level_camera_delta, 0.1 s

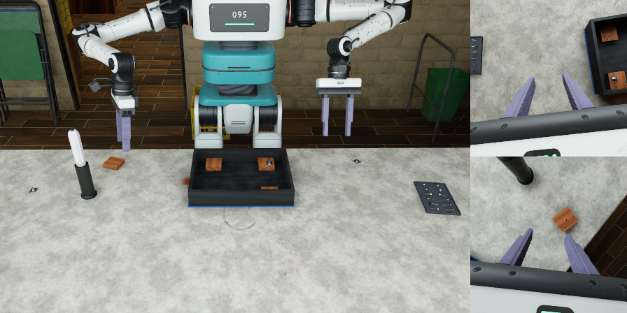R -361 680 1101, -10 99 -14, -43 8 90, 68. L 318 631 1082, 0 91 -42, -100 0 -1, 59. Base. Camera 781, 0 56 83, 100 0 0

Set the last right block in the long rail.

R490507503503518500500 L500500500500500500500 B500500500
